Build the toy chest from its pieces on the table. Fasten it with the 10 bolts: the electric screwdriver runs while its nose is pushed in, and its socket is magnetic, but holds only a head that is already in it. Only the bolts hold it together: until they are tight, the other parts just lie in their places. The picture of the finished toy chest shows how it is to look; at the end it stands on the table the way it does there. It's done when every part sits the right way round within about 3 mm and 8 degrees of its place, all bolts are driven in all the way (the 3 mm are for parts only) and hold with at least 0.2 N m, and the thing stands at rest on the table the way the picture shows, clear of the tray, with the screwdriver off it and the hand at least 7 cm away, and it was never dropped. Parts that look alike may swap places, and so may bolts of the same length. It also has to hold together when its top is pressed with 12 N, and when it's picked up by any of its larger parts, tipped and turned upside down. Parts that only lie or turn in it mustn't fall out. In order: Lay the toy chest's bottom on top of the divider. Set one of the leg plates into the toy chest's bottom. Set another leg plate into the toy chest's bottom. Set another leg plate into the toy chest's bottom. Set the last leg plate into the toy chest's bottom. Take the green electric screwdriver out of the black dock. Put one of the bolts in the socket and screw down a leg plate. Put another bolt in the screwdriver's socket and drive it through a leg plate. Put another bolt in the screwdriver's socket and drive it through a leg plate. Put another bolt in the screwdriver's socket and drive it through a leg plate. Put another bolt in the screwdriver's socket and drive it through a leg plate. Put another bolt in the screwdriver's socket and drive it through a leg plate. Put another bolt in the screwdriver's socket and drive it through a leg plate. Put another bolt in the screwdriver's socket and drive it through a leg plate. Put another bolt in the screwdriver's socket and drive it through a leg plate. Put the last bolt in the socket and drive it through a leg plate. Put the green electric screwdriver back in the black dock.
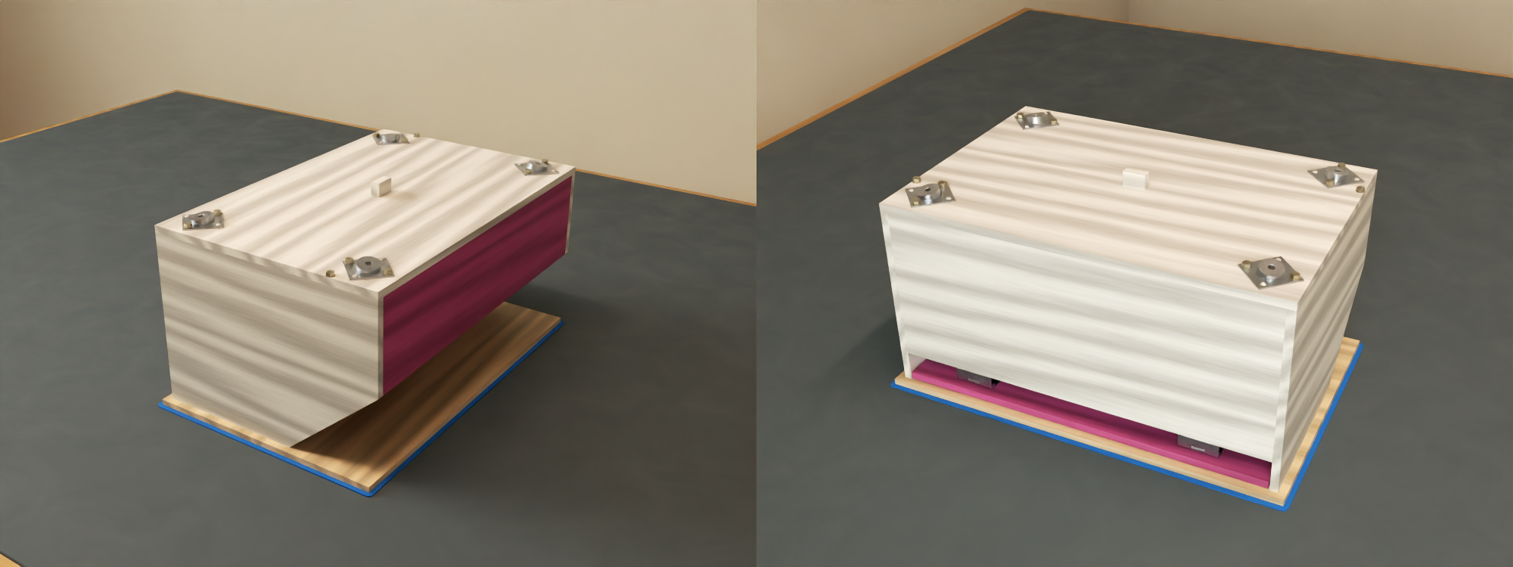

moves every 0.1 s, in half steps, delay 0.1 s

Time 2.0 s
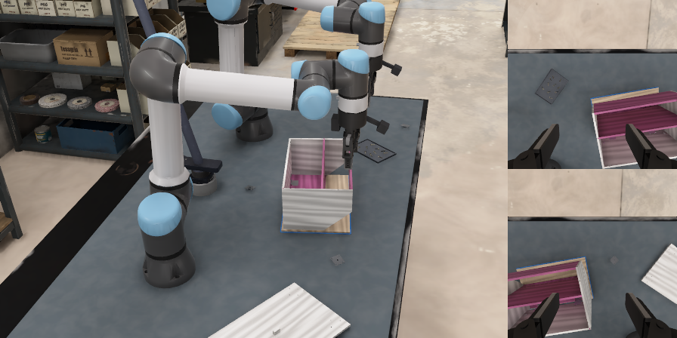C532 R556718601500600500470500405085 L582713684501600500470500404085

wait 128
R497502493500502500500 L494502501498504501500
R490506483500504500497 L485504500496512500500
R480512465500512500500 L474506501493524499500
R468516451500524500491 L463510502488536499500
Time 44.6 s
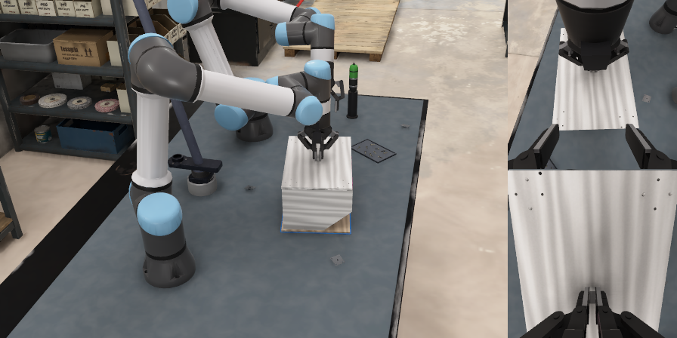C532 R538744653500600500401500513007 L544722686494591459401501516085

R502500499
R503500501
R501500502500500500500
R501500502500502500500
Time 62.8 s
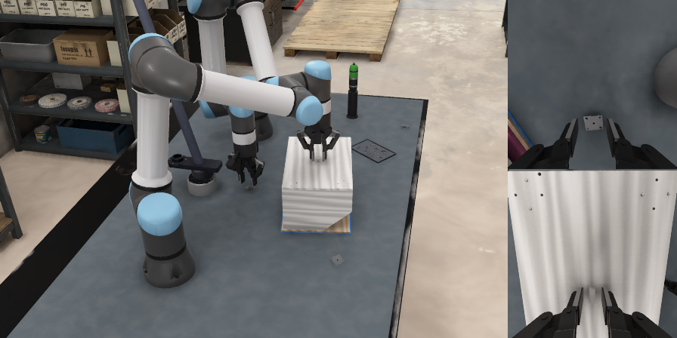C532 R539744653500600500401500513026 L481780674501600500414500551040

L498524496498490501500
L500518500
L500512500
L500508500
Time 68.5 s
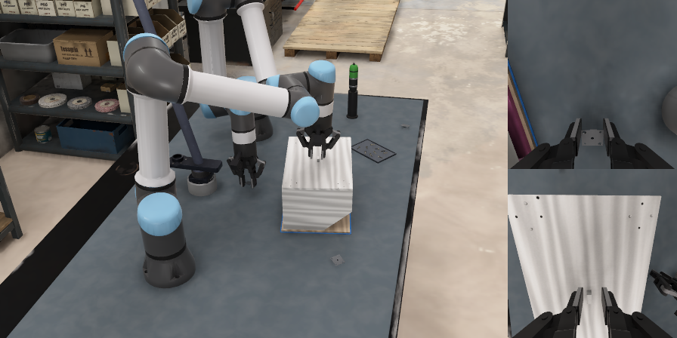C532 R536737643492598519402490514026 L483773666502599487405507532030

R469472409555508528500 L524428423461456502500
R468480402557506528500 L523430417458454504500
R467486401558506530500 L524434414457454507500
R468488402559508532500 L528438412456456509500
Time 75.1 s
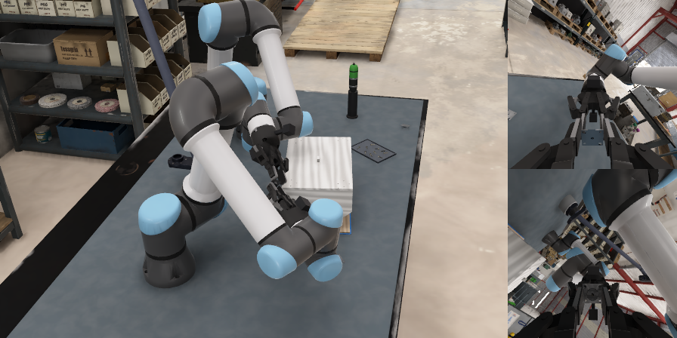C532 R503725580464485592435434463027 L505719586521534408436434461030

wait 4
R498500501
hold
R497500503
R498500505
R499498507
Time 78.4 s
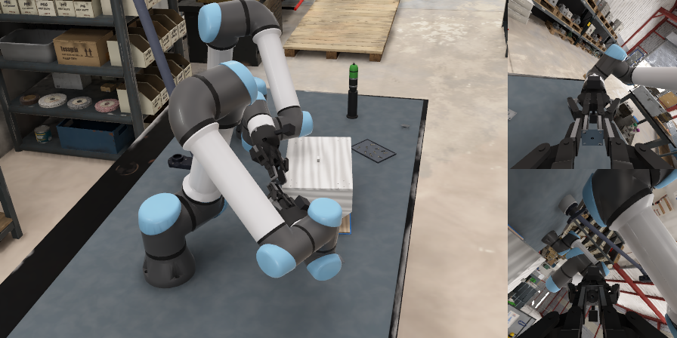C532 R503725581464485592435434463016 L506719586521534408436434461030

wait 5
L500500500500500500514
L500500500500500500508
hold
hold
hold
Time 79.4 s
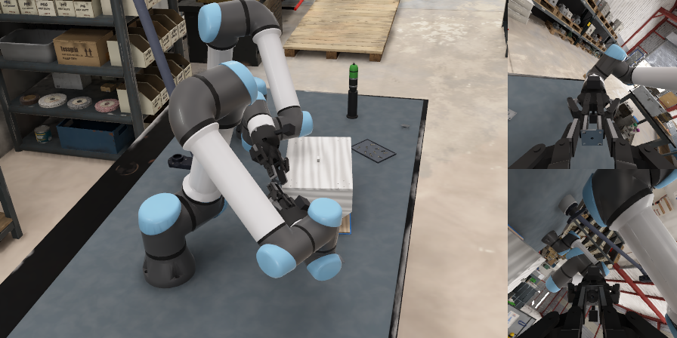C532 R503725581464485592435434463016 L505719586521534408436434461038

hold
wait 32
R500500500499500498500
R508502498496502495500 L502498510
R520502495491502491500 L507498525
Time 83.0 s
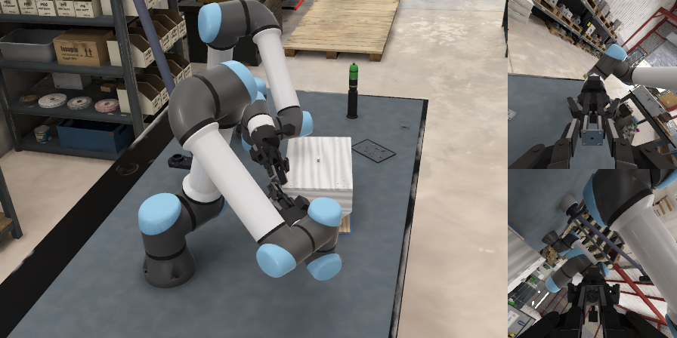C532 R503725581464487592434434465016 L506719587521534409436434460038

R535504499484500481500 L517498545502500504500
R547508507476498467500 L523500564503498507500
R558510521466496454500 L536502582505496511500
R567510535458496447500 L547506591509494515500
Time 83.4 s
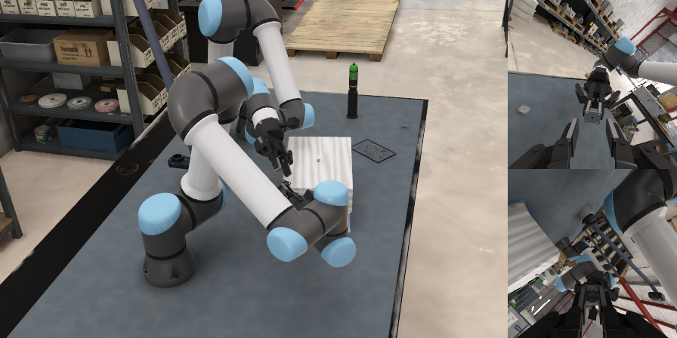C532 R513727583462511592420446473016 L511719601521537409440432458038

R567508544453492442500 L555512594512492521500
R565506549450488440500 L558514592514490525500
R565506554448484440500 L560516591515490524500
R566506556449480442500 L562516590515490524500
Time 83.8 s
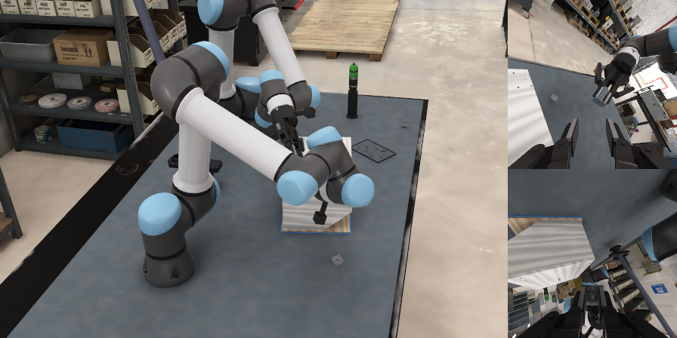C532 R528728593467556576406475478016 L523722620520547414454427449038

R564506556448474445500 L565516591515488524500
R564508556445470448500 L564518590518486525500
R563510555444468451500 L563520588518486525500
R561512555444466455500 L563520588517486523500
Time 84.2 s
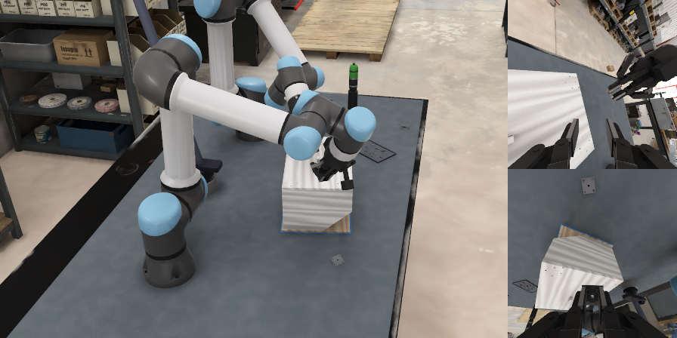C532 R542730605481589541408498461016 L536726640518560422472427438038

R557520551447468463500 L564518589516484521500
R550528545452470467500 L566518590516484521500
R540534534463476477500 L566518590516484521500
R530534526475484485500 L566518589516482521500
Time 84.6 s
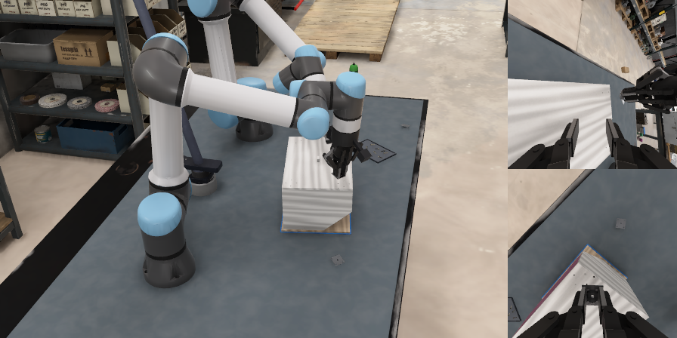C532 R552735614497600506419501442016 L550730659516570430491431428038

R517530517485492492500 L565516589518482520500
R506520508 L566516589517482518500
R501512502 L567518588517480518500
L569524587517480518500
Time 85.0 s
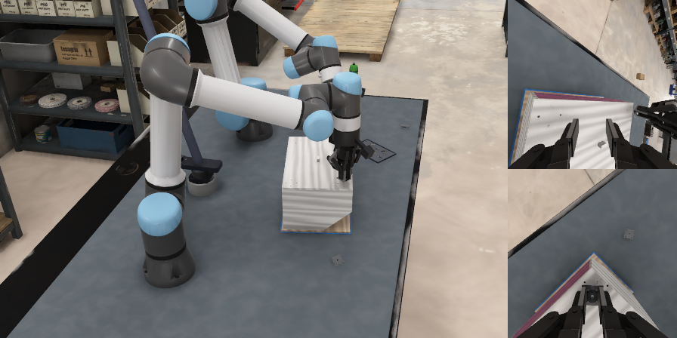C532 R555740616500600500421500439016 L564734678514579440511439421038

L565524589519480518500
R500500500 L563522588518480516500
L562522586518480516500
L565524589518480516504
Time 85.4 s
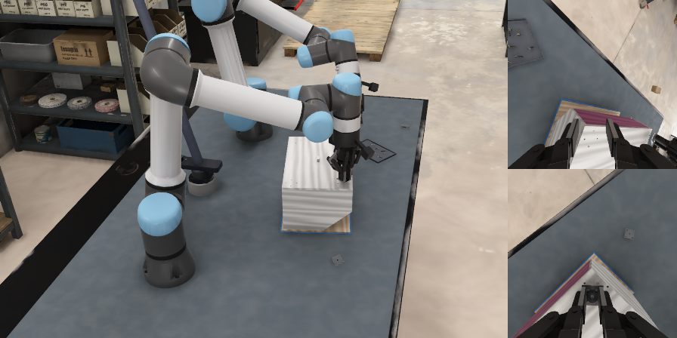C532 R555740616500600500421500439016 L578739697511587452529451418038

L565526589519478513500
L567524588519478513500
L567522588519478513497
L567520588518478511500
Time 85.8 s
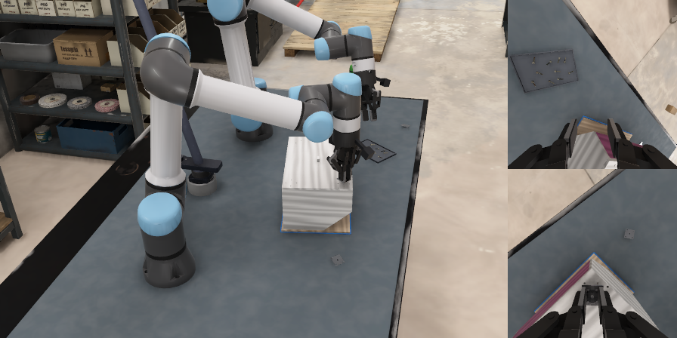C532 R555740616500600500421500439016 L592744716508593465547466419040

L566522586518478511500
L568526585518478511500
L569528587519476509500
L567528588519476507500
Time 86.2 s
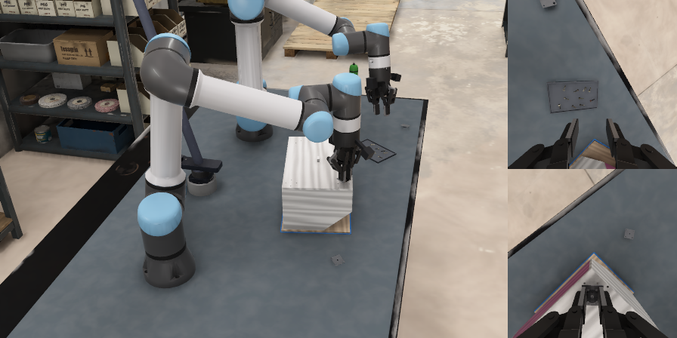C532 R555740616500600500421500439016 L606749734505597478562480424039

L565530589519478507500
L564532590519478507500
L565534589520476506500
L568536585518478505500
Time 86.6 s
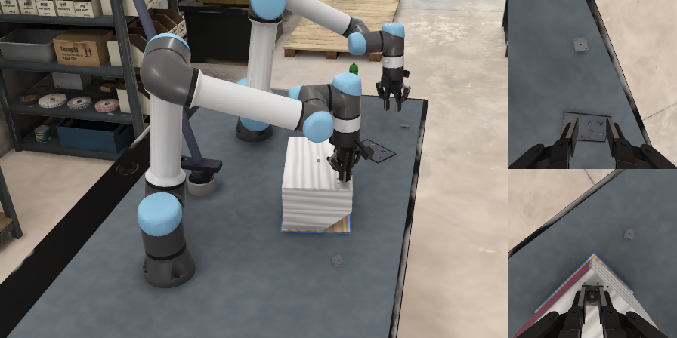C532 R555740616500600500421500439016 L620756754502600491575493434039

L564538581515482504500
L557540575512488501500
L548542561509492500500
L541544549
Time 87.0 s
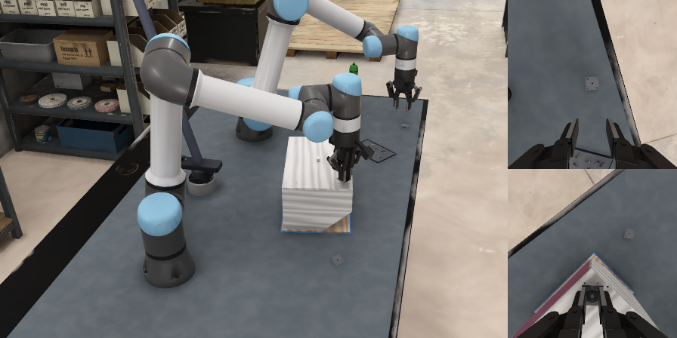C532 R555740616500600500421500439016 L632764769499600499581500442039

L529538535
L518530525
L511520515
L509514509
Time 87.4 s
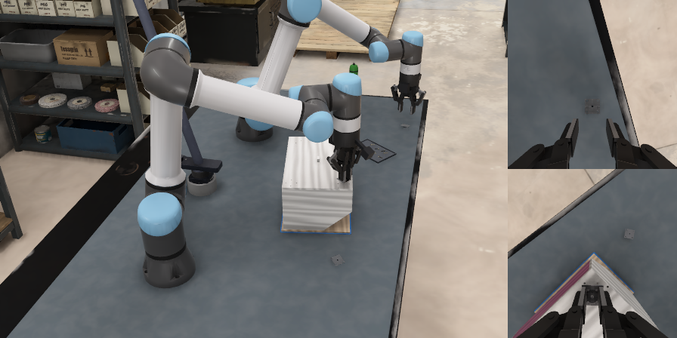C532 R555740616500600500421500439016 L637771775499600500582500442039

L504506505
hold
hold
hold
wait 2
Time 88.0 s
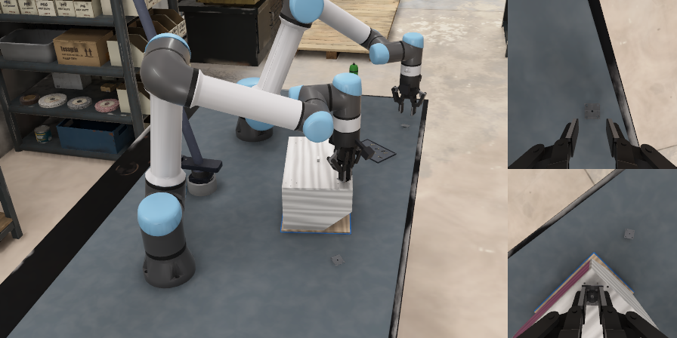C532 R555740616500600500421500439016 L637772776500600500582500442039

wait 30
R500502500
R501508502500498500500
R500514504
R500514504500498500500
R499512503
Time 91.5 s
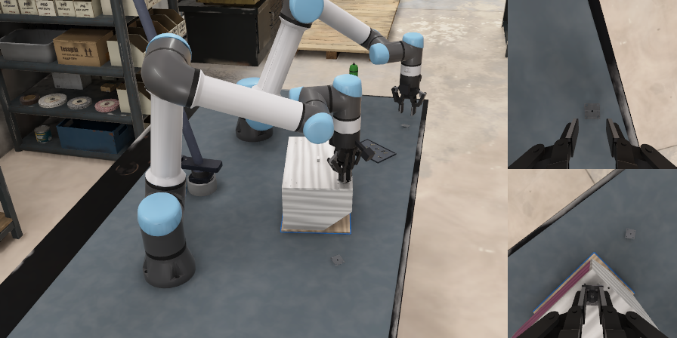C532 R555742617500600500422500438016 L637772776500600500582500442039

R501508502
hold
R501502502
R498502501
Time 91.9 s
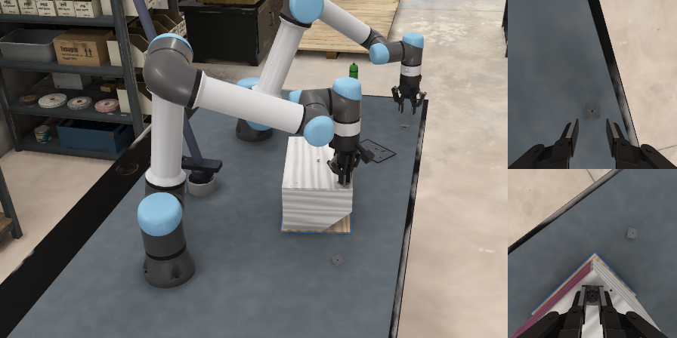C532 R555743617500600500422500438016 L637772776500600500582500442039

hold
R499500498
hold
R501502497
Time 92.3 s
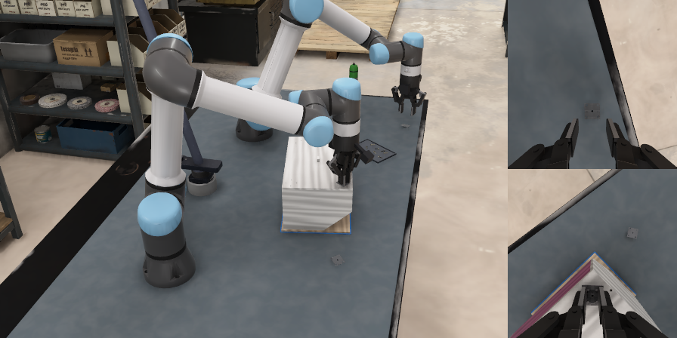C532 R555744617500600500422500438016 L637772776500600500582500442039

R502502499
R501502502
hold
R498502501
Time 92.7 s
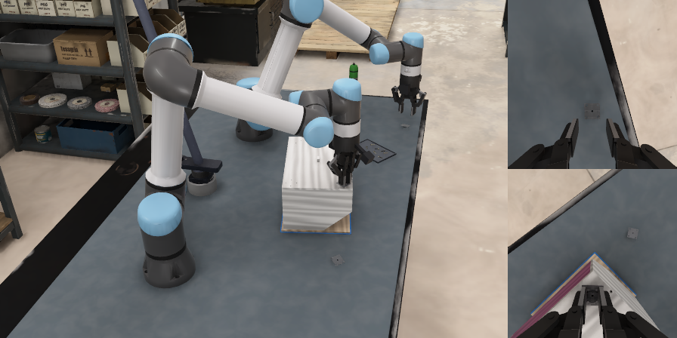C532 R555744617500600500422500438016 L637772776500600500582500442039

hold
hold
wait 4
R498502501500500500515
R498502501500500500508
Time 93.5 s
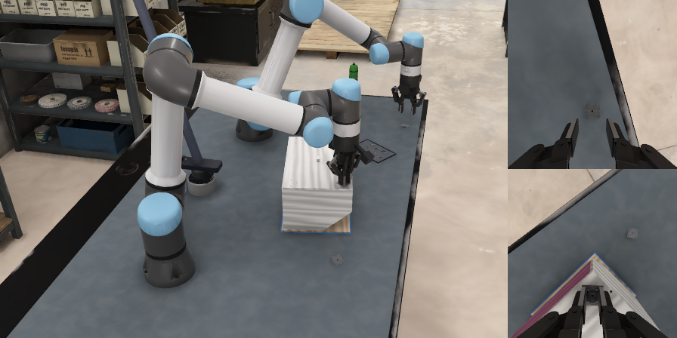C532 R555744617500600500422500438018 L637772776500600500582500442039

R500500500500500500496
hold
R502498499500500500506
R502482499
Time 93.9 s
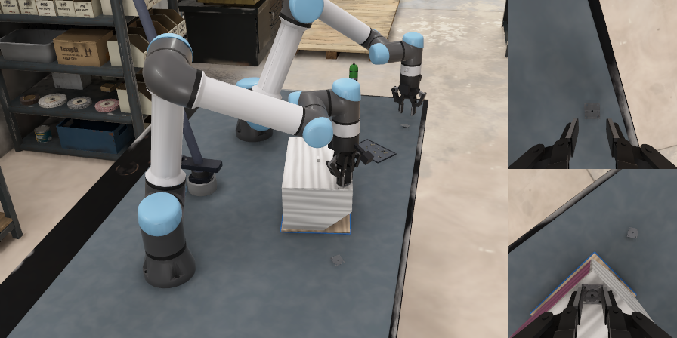C532 R554744617500600500422500438032 L637772776500600500582500442039

R501458497
R499452498
R500468500
R500486500
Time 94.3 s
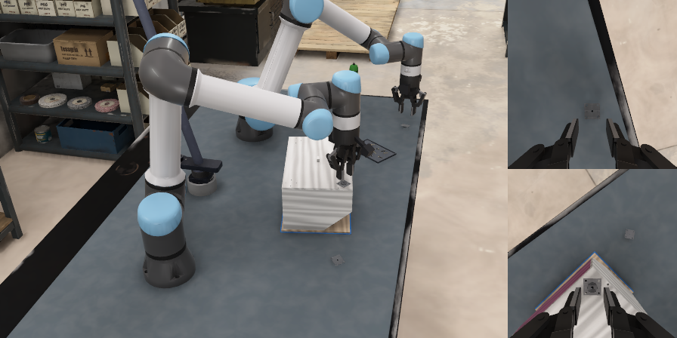C532 R555737617501600500422500438032 L637772776500600500582500442039

hold
R500500500
hold
hold
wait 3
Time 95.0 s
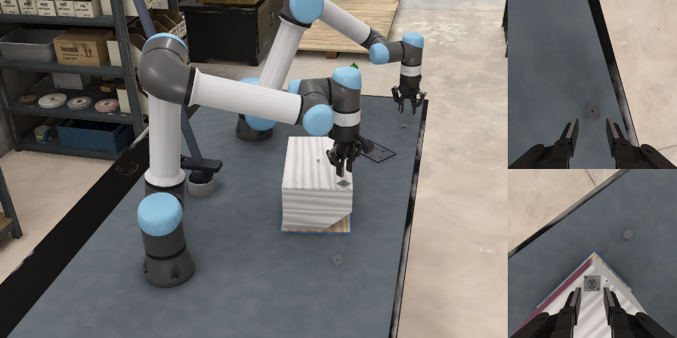C532 R555736617500600500422500438032 L637772776500600500582500442039

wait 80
L498506496
L494512492
L490520487500498500500
L486528484
L486534484
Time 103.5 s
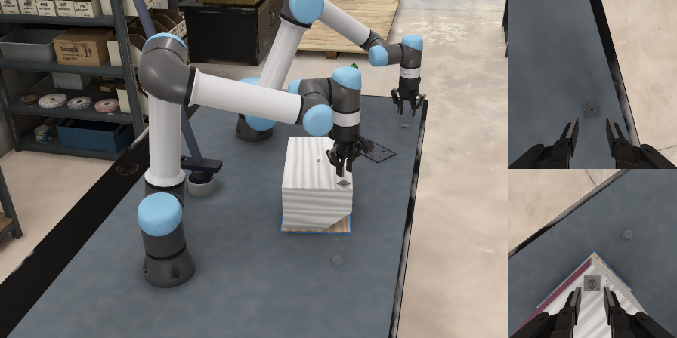C532 R555736617500600500422500438032 L636775774500600500582500443039

L487536486
L491530491
L497522497
L499518498
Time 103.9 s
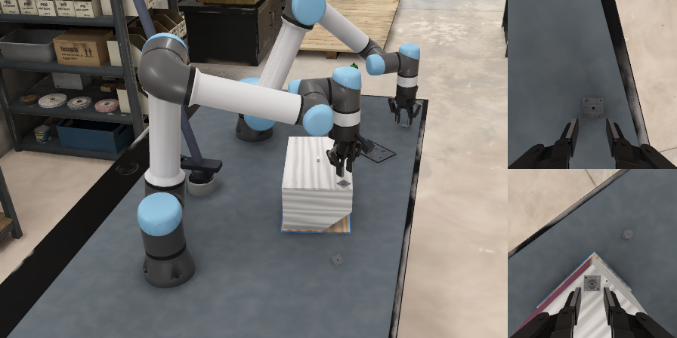C532 R555736617500600500422500438032 L634781771500600500582500443039

L500516500
L502510499
L502506499
hold
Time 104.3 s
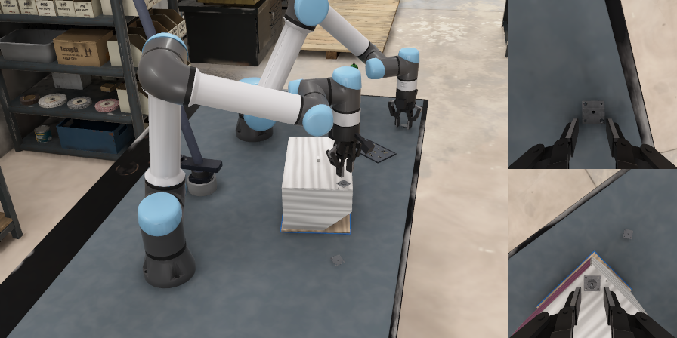C532 R555736617500600500422500438032 L634784771500600500582500443039

hold
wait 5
L500500500500500500496
hold
L500500500500500500494
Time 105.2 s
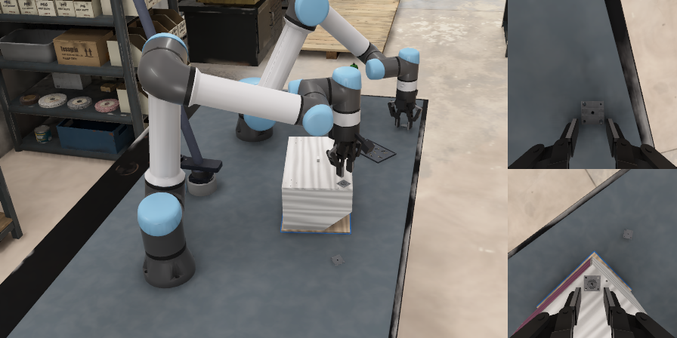C532 R555736617500600500422500438032 L634785771500600500582500443035

hold
L500500500500500500497
hold
L500500500500500500493
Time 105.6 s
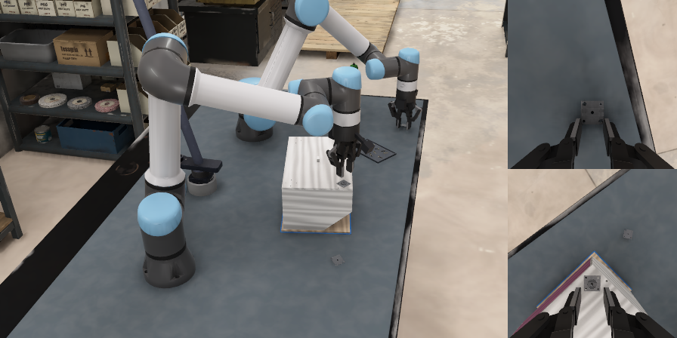C532 R555736617500600500422500438032 L634785771500600500582500443030

hold
L500500500500500500493
hold
L500500500500500500504
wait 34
R501490506502498499500 L497490497498498501500
R501480513504496498500 L493478494495498504500
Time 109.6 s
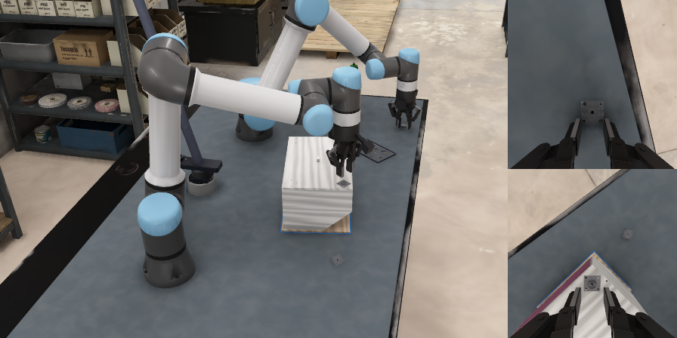C532 R555735618500600500422500437032 L633784771500600500582500443030

R502468528507492492500 L486458484489494514500
R501460544512486488500 L475444474481492524500
R500454566518478483500 L460428461472488535500
R499452584523472478503 L447420452463484548500
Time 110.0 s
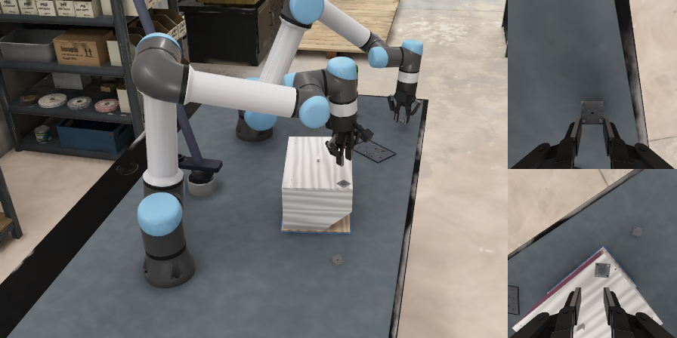C532 R555727627508599509430513430032 L628773765485598486585506448030

R500460595525468473500 L437420445460482556500
R501470601525468469494 L433424441458482561500
R501476606526468466500 L430428435459482563500
R500478608525468464497 L428430436460484565500
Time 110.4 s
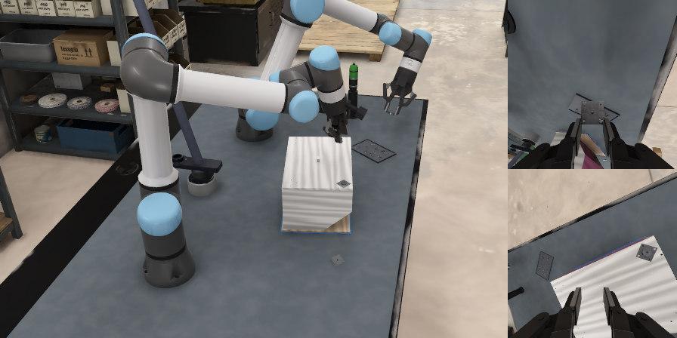C532 R555719648525592530454538420030 L614756753452577457585527455030

R500482610524468460500 L429430434461486567500
R503486611521470459500 L431430433461488569500
R503490611521472459500 L429434432461492569500
R506494608520472458500 L430440435463494568500
